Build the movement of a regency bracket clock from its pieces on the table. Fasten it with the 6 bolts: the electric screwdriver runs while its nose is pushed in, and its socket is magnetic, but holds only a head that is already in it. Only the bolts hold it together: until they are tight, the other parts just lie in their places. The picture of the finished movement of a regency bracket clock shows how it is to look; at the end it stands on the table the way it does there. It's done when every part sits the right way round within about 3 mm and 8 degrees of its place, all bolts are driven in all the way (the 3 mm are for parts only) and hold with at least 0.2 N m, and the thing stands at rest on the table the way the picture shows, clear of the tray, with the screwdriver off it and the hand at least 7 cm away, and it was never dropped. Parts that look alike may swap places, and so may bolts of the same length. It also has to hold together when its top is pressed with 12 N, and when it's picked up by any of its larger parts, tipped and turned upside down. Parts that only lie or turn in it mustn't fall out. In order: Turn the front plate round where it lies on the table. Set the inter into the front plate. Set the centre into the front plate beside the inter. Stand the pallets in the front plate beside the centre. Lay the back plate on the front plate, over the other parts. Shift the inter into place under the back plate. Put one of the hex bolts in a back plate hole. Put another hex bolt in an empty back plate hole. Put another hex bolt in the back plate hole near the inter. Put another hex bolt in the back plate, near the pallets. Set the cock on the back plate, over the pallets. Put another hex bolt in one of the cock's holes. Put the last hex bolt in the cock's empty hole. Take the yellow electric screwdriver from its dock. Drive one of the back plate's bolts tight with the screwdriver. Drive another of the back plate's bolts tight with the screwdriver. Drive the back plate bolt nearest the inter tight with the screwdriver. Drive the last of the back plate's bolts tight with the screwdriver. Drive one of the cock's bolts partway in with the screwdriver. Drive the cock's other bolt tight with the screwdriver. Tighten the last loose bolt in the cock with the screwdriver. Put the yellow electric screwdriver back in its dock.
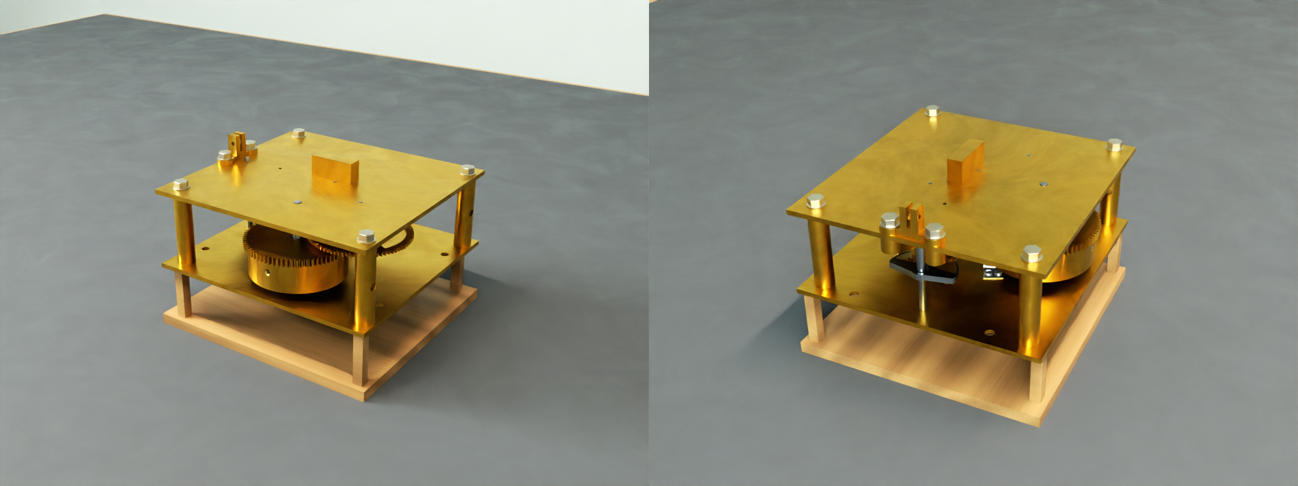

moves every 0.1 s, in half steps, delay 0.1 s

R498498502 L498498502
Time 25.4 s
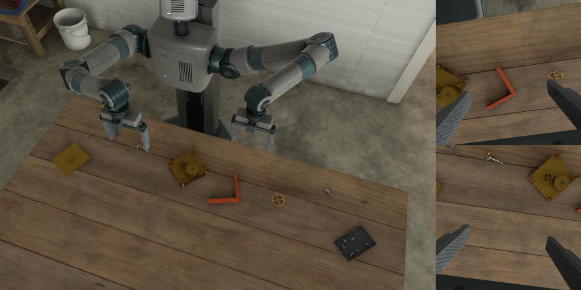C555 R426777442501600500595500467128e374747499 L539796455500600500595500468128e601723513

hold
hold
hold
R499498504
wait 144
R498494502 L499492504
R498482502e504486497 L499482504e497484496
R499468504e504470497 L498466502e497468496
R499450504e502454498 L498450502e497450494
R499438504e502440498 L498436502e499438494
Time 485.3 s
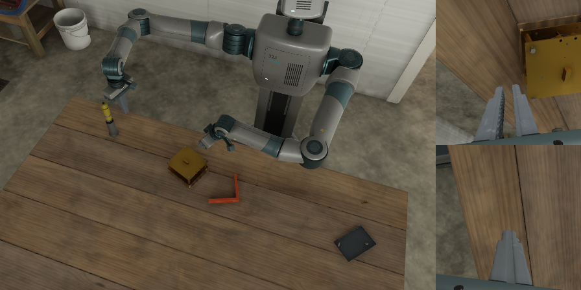C555 R406816509500600499441500419000e422759593 L490839483465589529436500423014e595779434

hold
hold
hold
hold
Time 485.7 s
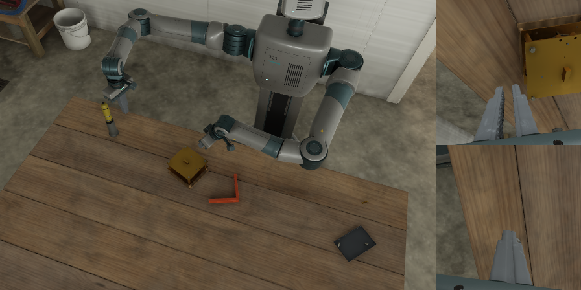C555 R406816511500600499441499419000e423759593 L490839484465589529436500423014e594779434

hold
hold
hold
hold
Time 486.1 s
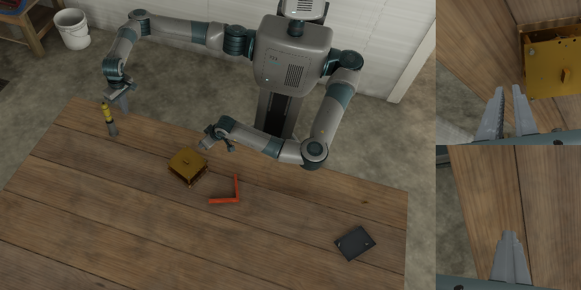C555 R406816510500600499441500419000e422759593 L490839483465589529436500423014e594779434

hold
hold
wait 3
L502498502500500500536
L521496494500498498500
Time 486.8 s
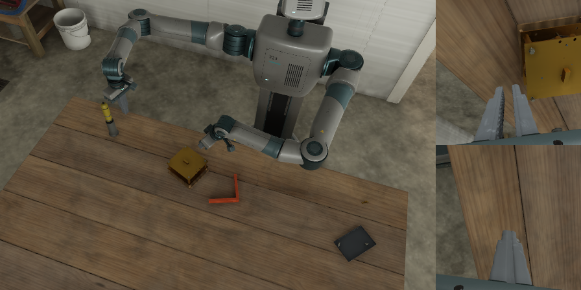C555 R406816510500600499441500419000e422759593 L490839483465589529436500423014e594779434

L546496485499494496500
L580496474498490492500
L610498468500488490500
L630500464500486488500
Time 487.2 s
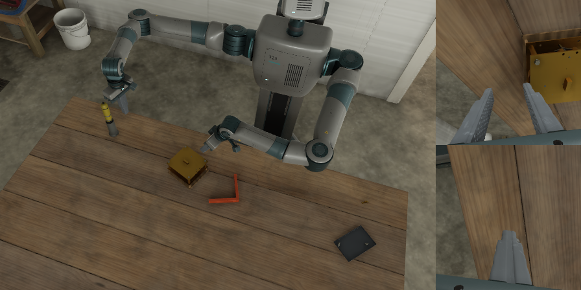C555 R406816510500600499441500419000e422759593 L497839481466590527439501421050e599778432

L638500465499486486500e605482465
L638498467497486486500
L638496465497486486500
L638496465497484486500
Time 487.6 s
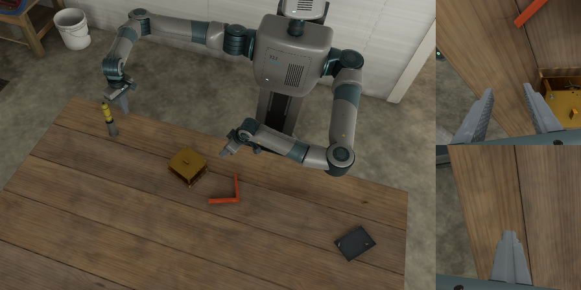C555 R406815510500600499441499419000e422759593 L518839475470592524446504416050e615776426

L637496463500484488500
L635496461500484488500
L635496459500486488500e615476494
L633494462497486486500
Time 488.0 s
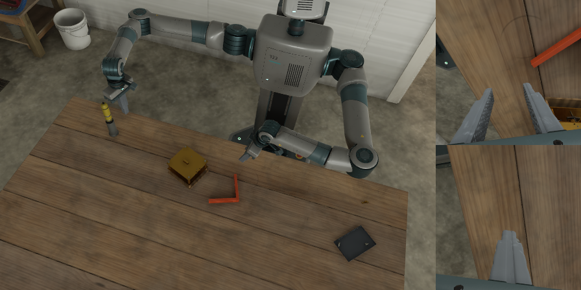C555 R406816510500600499441500419000e422759593 L540838469474594521454506411050e634774423

L633494464497486486500
L633496464497486486500
L637498459498484488500
L636502457498484488500
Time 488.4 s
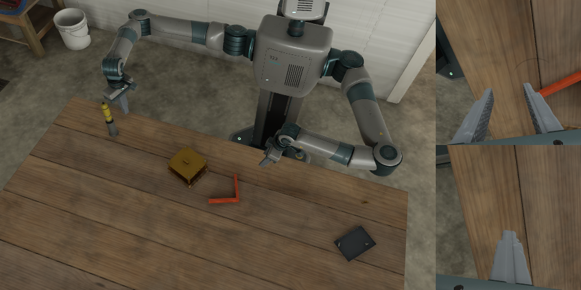C555 R406816510500600499441500419000e422759593 L561838462478596517462508408050e654769423

L636504455496484489500
L635502459496486489500e626482538
Re499498496 L635500461496486489500
L635496461496486489500
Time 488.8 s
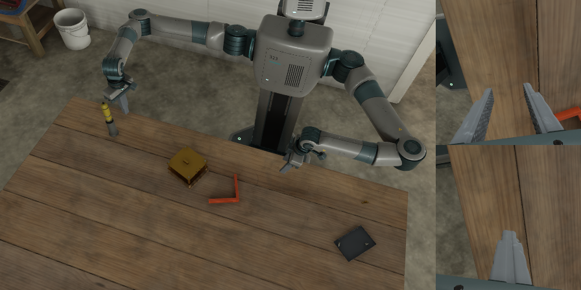C555 R406815510500600499441500419000e422759593 L582838455482597514470508405050e675768428

L637498459496484489500e622482560
Re499502496 L634494457496484491500
L634494457496484489500e614480569
Re499510494 L635500461496484489500
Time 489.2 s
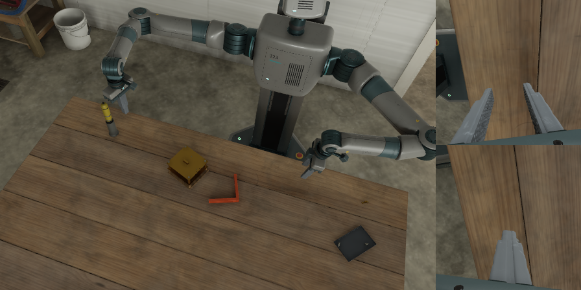C555 R406815510500600499441499419000e422758593 L603838448487599510479507402050e695765437

L633498464496484489500e601484578
Re499508494 L636502465496484489500
L637500463494484491500e593488590
Re499510496 L639500462494484491500
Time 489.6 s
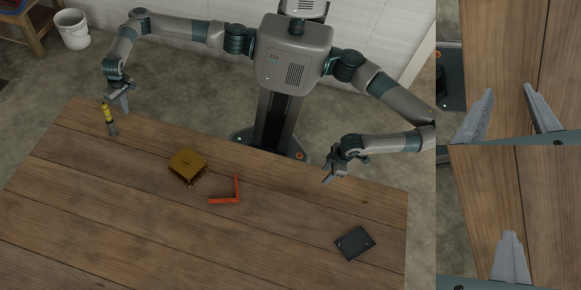C555 R406815510500600499441499419000e422758593 L624838442491599507488506401050e712763450

L639496460494484491500
L639500460494484489500
L639500458494482489500
L631502460494484489500
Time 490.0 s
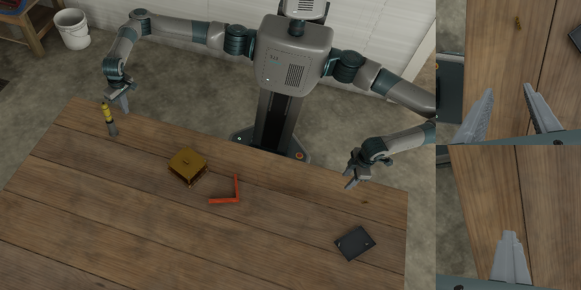C555 R406815510500600499441499419000e422759593 L646838436495600503497503400050e726763465

L621500462494484491500
L606498467495490493500
L588496472
L564496481
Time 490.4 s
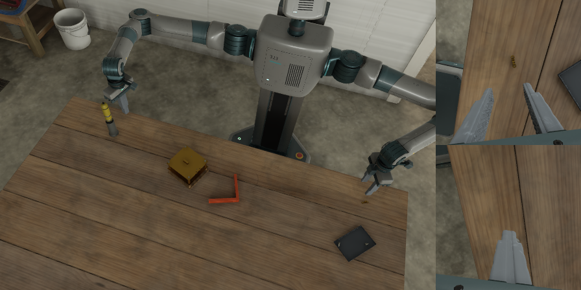C555 R406815510500600499441499419000e422759593 L665838429499600501505501400050e734762477

hold
L516498497
hold
hold
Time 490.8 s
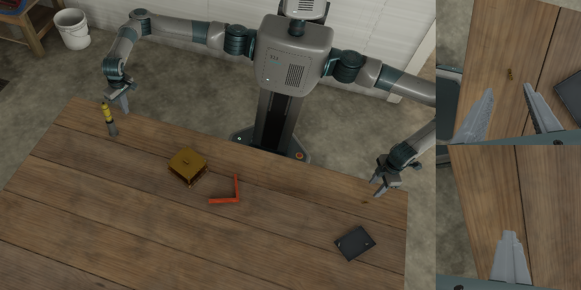C555 R406815510500600499441499419000e422759593 L671838428500600500505500400050e737762482

hold
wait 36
L502506500500498500468
L502524498500496500500
L503548495500492500500
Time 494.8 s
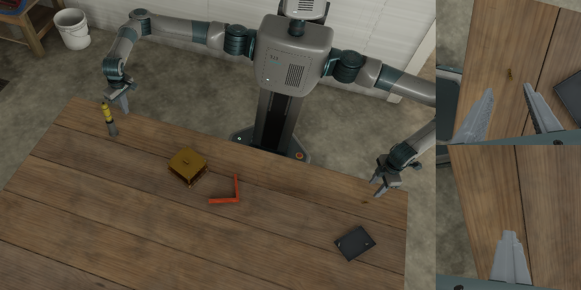C555 R406815510500600499441499419000e422759593 L671838427500600500506500400042e737762482

L502574491500490500500
L502588489500490500500
L502588489500490500500
L505576493498492500500e490508482
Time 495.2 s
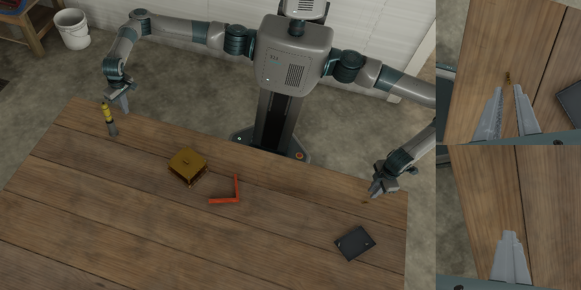C555 R406815510500600499441499419000e422759593 L671848426500600500510500401018e735764480

L504560499
L503540504
L501522504
hold
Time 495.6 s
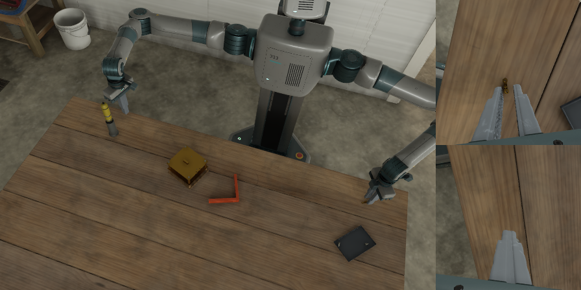C555 R406815510500600499441499419000e422758593 L672859425500600500514500401018e734765477

L500502502
hold
hold
hold
hold
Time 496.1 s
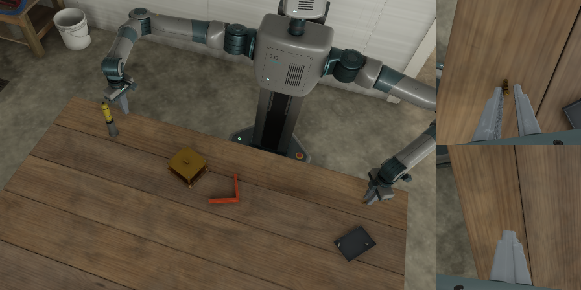C555 R406815510500600499441499419000e422758593 L672860425500600500514499401018e734765477

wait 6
L500504502
L501512504500502500500
L501518506
L501522506500504500500
L501522504
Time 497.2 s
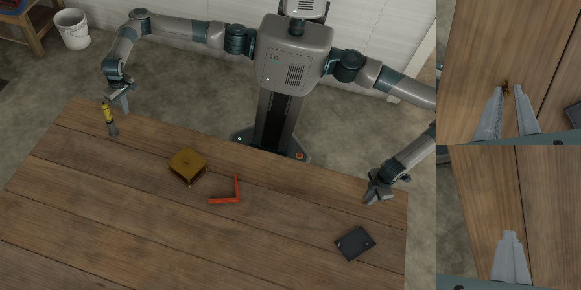C555 R406815510500600499441499419000e422758593 L672861426500600500513500401018e734765477

L501520504500504500500
L500514502
hold
hold
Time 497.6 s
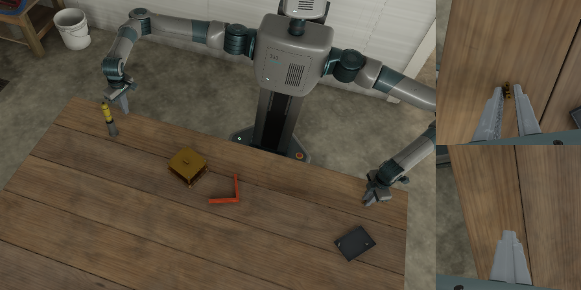C555 R406815510500600499441499419000e422758593 L672865426500600500511500401018e733766476

hold
L500498502500500500482
hold
hold
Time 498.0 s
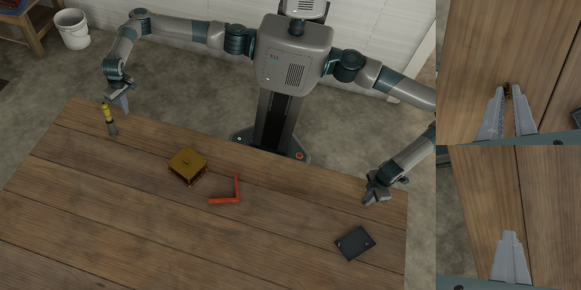C555 R406815510500600499441499419000e422758593 L672865426500600500511500401005e733766476

L502500500
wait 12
L500498502
L493480504500496500500
L482458503500490500500
